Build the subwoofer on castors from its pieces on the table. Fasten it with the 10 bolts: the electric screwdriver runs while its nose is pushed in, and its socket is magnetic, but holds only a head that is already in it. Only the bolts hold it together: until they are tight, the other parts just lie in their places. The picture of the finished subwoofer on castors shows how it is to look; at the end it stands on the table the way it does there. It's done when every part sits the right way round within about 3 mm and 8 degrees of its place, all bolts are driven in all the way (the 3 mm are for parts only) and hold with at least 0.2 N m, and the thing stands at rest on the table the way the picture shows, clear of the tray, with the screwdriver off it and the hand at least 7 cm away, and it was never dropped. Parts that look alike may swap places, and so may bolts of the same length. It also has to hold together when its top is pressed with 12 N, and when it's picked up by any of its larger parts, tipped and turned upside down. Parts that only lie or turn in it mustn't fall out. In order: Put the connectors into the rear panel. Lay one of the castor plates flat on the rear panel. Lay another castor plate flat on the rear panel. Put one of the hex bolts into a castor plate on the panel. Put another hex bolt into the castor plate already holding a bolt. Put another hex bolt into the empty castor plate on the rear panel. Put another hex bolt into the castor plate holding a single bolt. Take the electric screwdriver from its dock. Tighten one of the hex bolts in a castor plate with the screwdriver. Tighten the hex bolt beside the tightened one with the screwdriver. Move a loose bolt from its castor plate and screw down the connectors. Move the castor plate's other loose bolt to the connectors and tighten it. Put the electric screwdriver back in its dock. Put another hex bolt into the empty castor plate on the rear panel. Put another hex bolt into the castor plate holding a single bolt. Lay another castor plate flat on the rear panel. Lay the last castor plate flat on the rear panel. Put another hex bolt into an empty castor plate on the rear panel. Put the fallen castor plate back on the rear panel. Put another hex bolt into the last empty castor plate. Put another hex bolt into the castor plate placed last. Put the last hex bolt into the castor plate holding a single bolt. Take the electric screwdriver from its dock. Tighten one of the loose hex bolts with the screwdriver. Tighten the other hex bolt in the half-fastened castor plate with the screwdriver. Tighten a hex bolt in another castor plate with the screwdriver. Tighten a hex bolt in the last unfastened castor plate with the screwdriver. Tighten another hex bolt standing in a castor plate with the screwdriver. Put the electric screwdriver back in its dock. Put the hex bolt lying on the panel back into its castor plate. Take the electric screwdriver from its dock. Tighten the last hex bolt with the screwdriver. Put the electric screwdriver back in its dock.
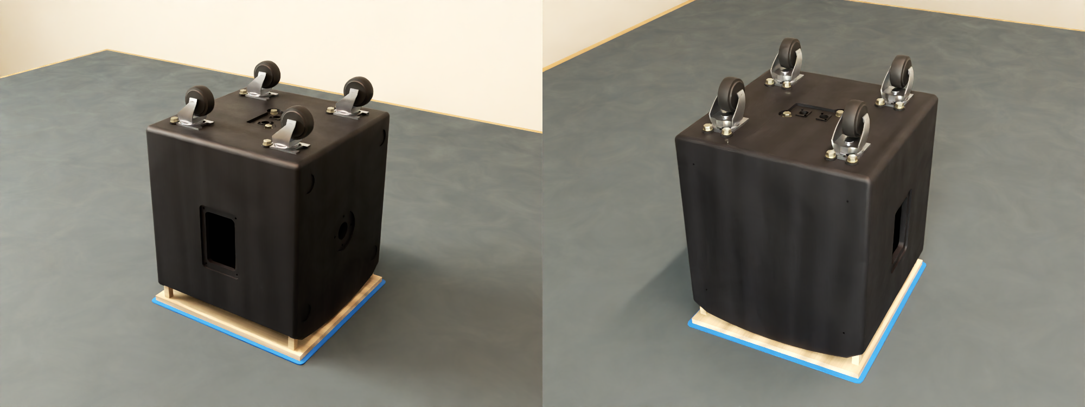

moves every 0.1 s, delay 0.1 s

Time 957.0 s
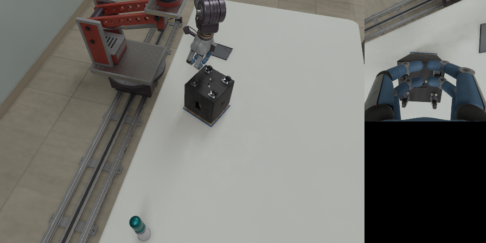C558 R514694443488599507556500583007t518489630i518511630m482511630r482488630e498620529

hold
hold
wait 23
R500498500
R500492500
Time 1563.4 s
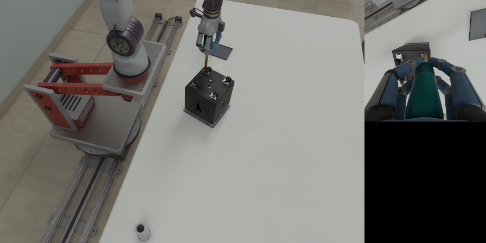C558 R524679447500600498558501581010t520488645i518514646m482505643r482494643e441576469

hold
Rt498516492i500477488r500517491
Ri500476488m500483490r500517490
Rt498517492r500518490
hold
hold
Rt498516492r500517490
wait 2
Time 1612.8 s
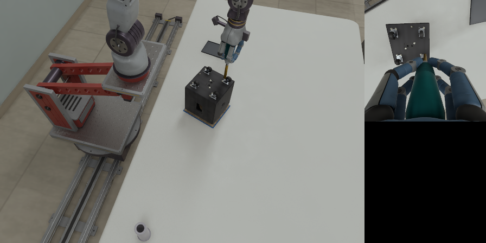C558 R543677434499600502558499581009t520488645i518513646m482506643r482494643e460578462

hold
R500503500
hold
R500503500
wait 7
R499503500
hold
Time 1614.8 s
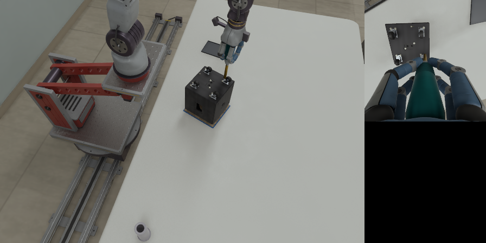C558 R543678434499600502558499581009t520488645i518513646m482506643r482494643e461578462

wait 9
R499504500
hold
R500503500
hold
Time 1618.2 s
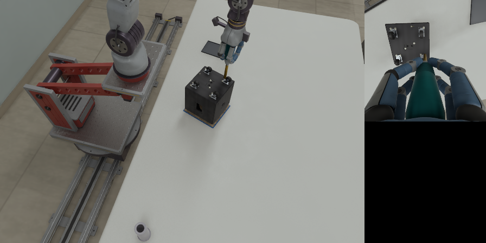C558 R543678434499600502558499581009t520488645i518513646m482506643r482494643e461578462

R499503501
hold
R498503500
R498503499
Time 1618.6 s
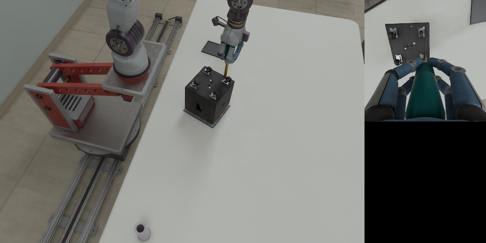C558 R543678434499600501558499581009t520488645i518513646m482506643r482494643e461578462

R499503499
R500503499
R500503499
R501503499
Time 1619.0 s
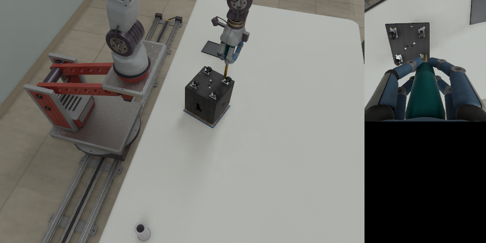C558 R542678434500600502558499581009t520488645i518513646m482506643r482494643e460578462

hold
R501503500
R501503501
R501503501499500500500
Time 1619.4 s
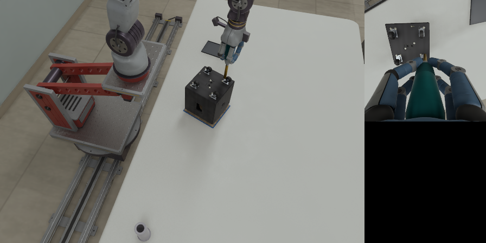C558 R543678434499600502558499581009t520488645i518513646m482506643r482494643e461579461

R500503501
hold
R499503501
hold
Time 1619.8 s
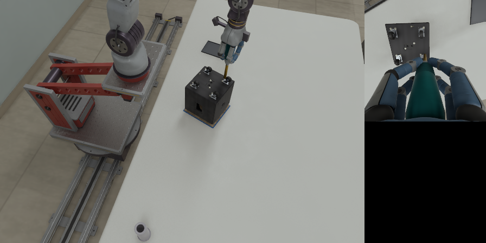C558 R543678434499600501558500581009t520488645i518513646m482506643r482494643e461578462

R499502500
R499503499
hold
R500503499
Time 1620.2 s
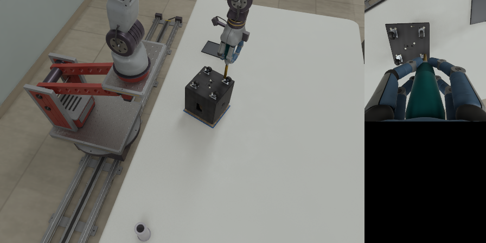C558 R543678434500600501558499581009t520488645i518513646m482506643r482494643e460578462

hold
R500503500
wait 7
R501503500
hold
hold
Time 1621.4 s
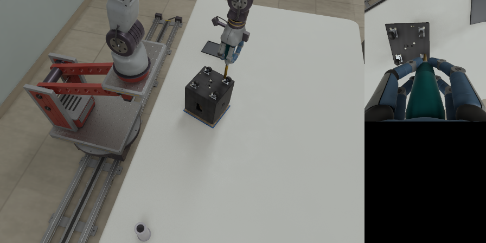C558 R543678434499600501558499581009t520488645i518513646m482506643r482494643e461578462

R500503501
R499503502
hold
R498503500
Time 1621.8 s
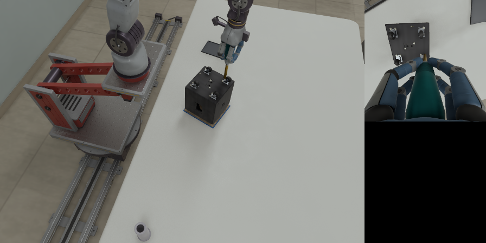C558 R543678434499600501558500581009t520488645i518513646m482506643r482494643e461578462

R498503499
R498503499
R499503498
R500503498
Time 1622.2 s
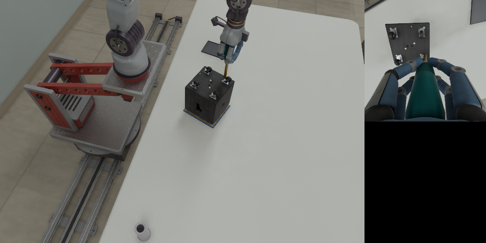C558 R542677434500600501558499581009t520488645i518513646m482506643r482494643e460578462

R501504498
R502503499
R502503499
R502503500
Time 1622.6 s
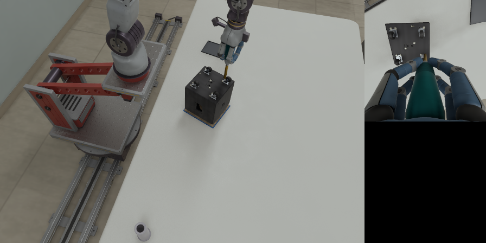C558 R543678434499600502558499581009t520488645i518513646m482506643r482494643e461578462

R502503501
R501503502
R500503502i500481490
R499502501
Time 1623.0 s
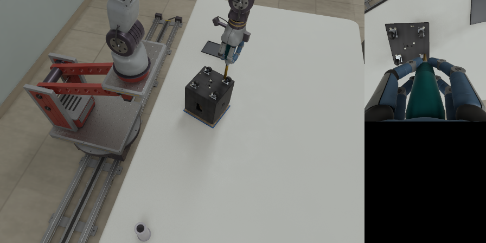C558 R543678434499600501558500581009t520488645i518513646m482506643r482494643e461579461

R499502501t498513494i500481490r500514493
R498502501i500480490m500487492r500514492
R498503500
R499503499
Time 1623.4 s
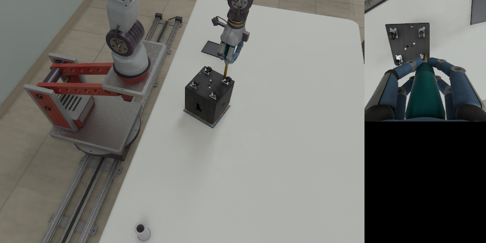C558 R542678434499600501558500581009t520488645i518513646m482506643r482494643e461578462

R500503499
R500502499
R501503499
hold
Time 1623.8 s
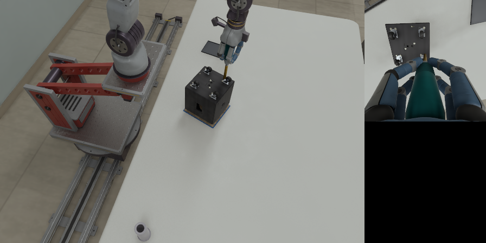C558 R542678434499600501558499581009t520488645i518513646m482506643r482494643e461578462

hold
R500502500
hold
hold
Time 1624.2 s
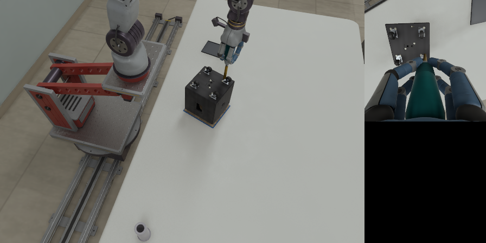C558 R543678434499600501558499581009t520488645i518513646m482506643r482494643e461579462

hold
hold
R500503500
hold
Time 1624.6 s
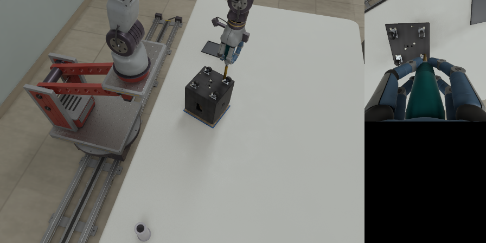C558 R543678434499600501558499581009t520488645i518513646m482506643r482494643e461578462

hold
hold
R500503500m500487493
hold
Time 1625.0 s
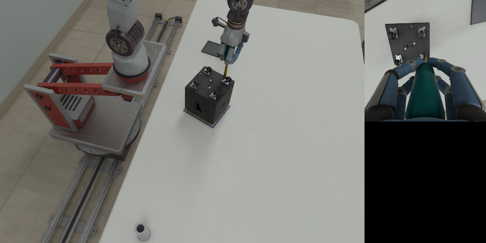C558 R542678434499600501558499581009t520488645i518513646m482506643r482494643e461578462

hold
R500503500
hold
hold
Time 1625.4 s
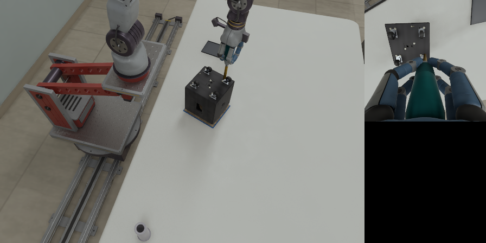C558 R542678434499600501558499581009t520488645i518513646m482506643r482494643e461579462

Rr500514493
R500503500
hold
Ri500481490
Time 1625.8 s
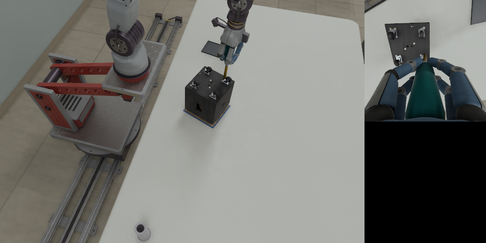C558 R542679434499600501558499581009t520488645i518513646m482506643r482494643e461579462

R500503500
hold
hold
Ri500481491r500513493
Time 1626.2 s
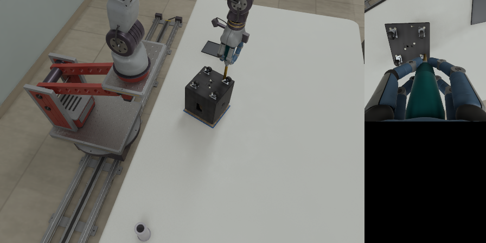C558 R542679434499600501558500582009t520488645i518513645m482506643r482494643e461579462

hold
Rt498512494i500481491m500487493
Rr500512493
hold
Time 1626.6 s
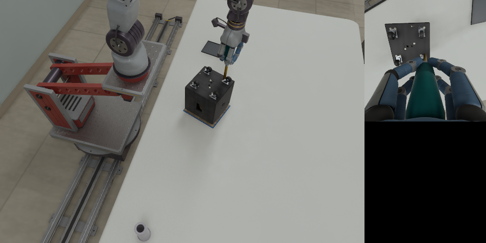C558 R542679434499600501558500581009t520488645i518513646m482506643r482494643e461579462

hold
Rr500513493
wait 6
R500502500
R500499500
R498494498
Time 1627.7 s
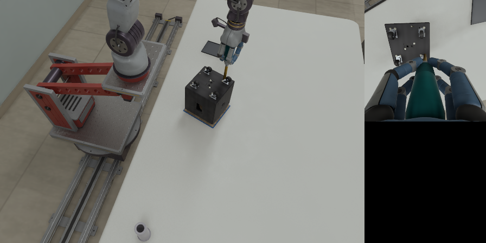C558 R542679434499600501558500581009t520488645i518513646m482506643r482494643e461579462

R494489491
R490482483
R486477472
R484475466
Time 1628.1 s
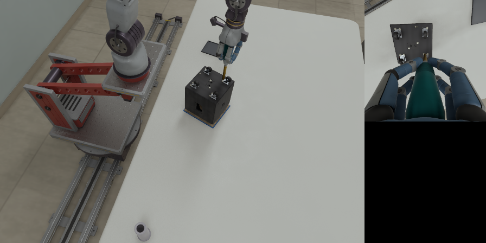C558 R540675431499600501558499581009t520488645i518513646m482506644r482494643e459578462

R481475462i500482491m500488493r500512493
R479476461
R477477458
R477477456
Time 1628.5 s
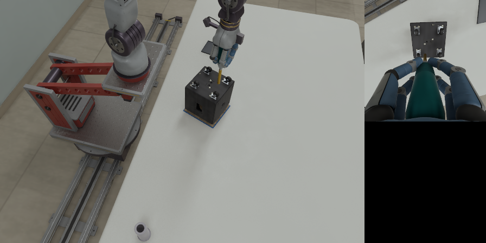C558 R533665415499600502558499581009t520488645i518513646m482506644r482494643e454577460

R477480455
R477484455
R476491455
R476496455
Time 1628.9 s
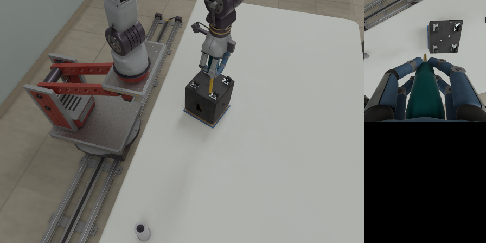C558 R523657397499600502558499581009t520488645i518513646m482506644r482494643e453578457

R475500455
R475502454
R476502454
R477502454
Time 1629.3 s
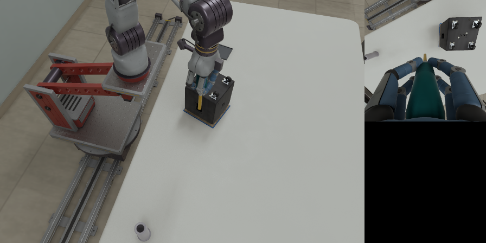C558 R513656378499600502558499581009t520488645i518513646m482506644r482494643e455579449

R476502455
R476502454
R476501454
R476501453
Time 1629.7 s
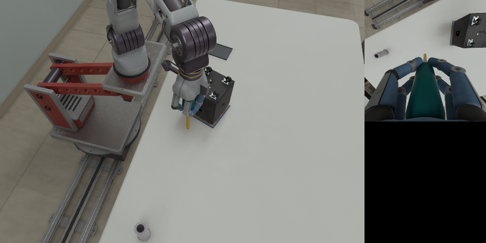C558 R503657358499600502558499581009t520488645i518513646m482506644r482494643e457582438

R475501455
R474503457
R474505455
R474510453
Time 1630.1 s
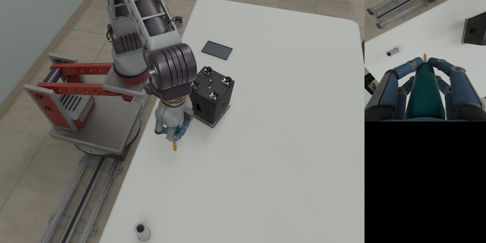C558 R493658339499600502558499581009t520488645i518513646m482506644r482494643e458587425

R476516455
R477520459
R479524461
R479526461
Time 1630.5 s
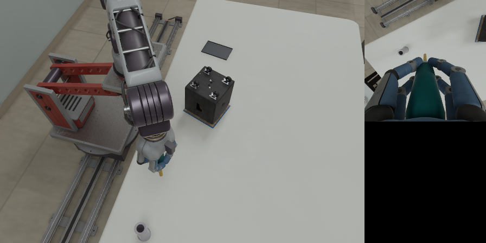C558 R484663322499600502558499581009t520488645i518513646m482506644r482494643e457596409

R481527460
R481528460
R482530461i499482491
R481530464i499482491m499488493
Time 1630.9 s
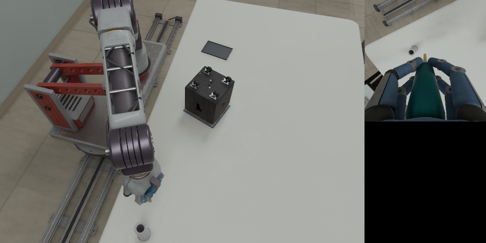C558 R475676304499600502558499581009t520488645i518513646m482506644r482494643e455608394

R484529470i499482491m499488493
R488527479i499482491m499488493r499513493
R494526489i499482491m499488493r499513493
R496525496i499482491m499488493r499513493
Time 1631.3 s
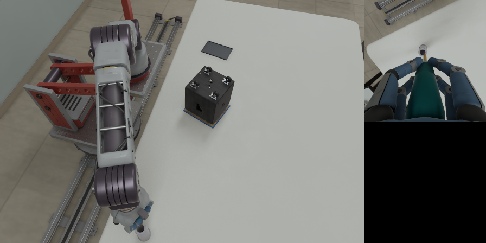C558 R468689291499600502558499581009t520488645i518513646m482506644r482494643e454622383

R498523499500500500500i499482491m499488493
R499521500i499482491m499488493
R500521500i499482491m499488493
R500521500i499482491m499488493
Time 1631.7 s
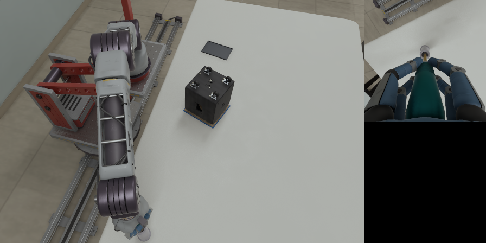C558 R467698290499600502558499581009t520488645i518513646m482506644r482494643e453625381

R500522500i499482491m499488493r499512493
R500521500i499482491m499488493r499512493
R500522500i499482491m499488493r499513493
R499522500i499482491m499488493r499513493
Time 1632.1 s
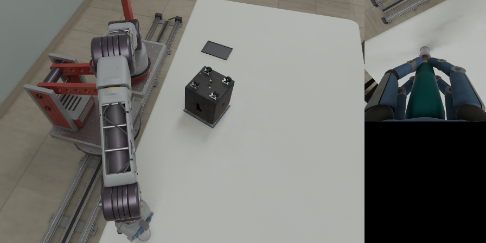C558 R467708290499600502558499581009t520488645i518513646m482506644r482494643e453627380

R499521500i499482491m499488493r499513493
R499518501i499482491m499488493r499513493
R500512501i499482491m499488493r499513493
R500506501i499482491m499488493r499513493
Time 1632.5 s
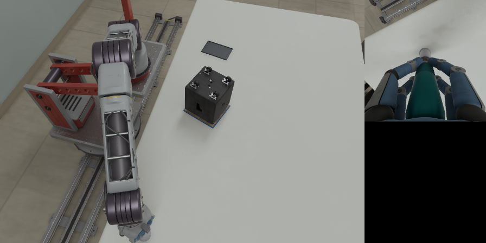C558 R467717290499600502558499581009t520488645i518513646m482506644r482494643e453629378

R500502500i499482491m499488493r499513493
Ri499482491m499488493r499513493
Ri499482491m499488493r499513493
Ri499482491m499488493r499513493
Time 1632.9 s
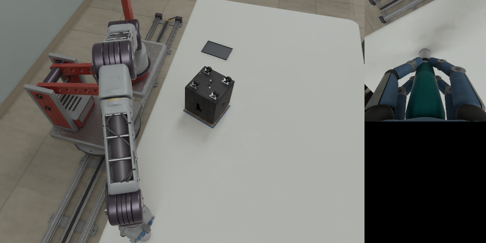C558 R467719290499600502558499581009t520488645i518513646m482506644r482494643e454630378

Ri499482491m499488493r499513493
Ri499482491m499488493r499513493
Ri499482491m499488493r499513493
R500500500t499506497i499490495m500493496r500507496
Rt500501500i500499500m500499500r500501500
Rt500499500i500501500m500501500r500499500
hold
Rt499499499i500501499m500501499r500499499
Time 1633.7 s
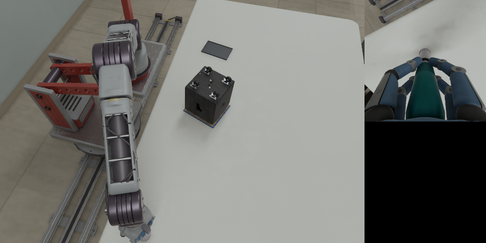C558 R467720290499600502558499581012t521487646i518515646m482507644r482493644e454630378

Rt499499500m500502500
Rt499495500i500504500m500506500r500495500
Rt498490500i500508500m500515501r500485501
Rt498485500i500514500m500522501r500478502
